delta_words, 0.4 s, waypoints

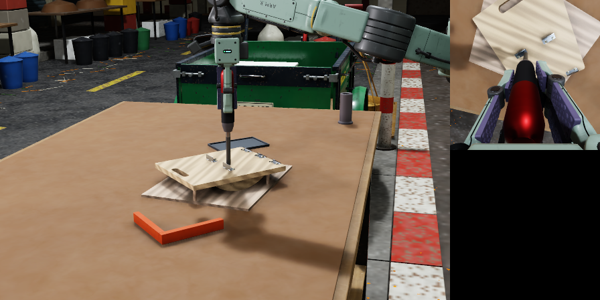R 0 289 1372, 0 100 -1, -4 1 100, 29. Base. Camera 483, -1 28 96, 100 2 0

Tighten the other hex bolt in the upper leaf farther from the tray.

R down 2 tipnear 1 tipright 1 close 14 B500500500
